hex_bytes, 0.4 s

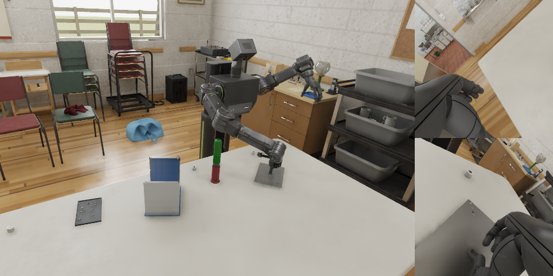R 374 762 1197, 0 100 0, 32 0 95, 7, tips 15 25 91, 15 53 92, 5 36 62, -9 33 55, -18 33 50. L 589 432 1447, 0 100 0, -54 0 84, 81, tips 13 10 103, 18 -89 104, 3 -90 105, -11 -90 102, -24 -88 86. Base. Camera 791, 2 44 90, 100 -5 0

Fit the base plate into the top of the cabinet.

806808875800800800E81800800800800800800800800800800800800800800800800800800800800800000800800800800800800800800800800800800800800800800800800
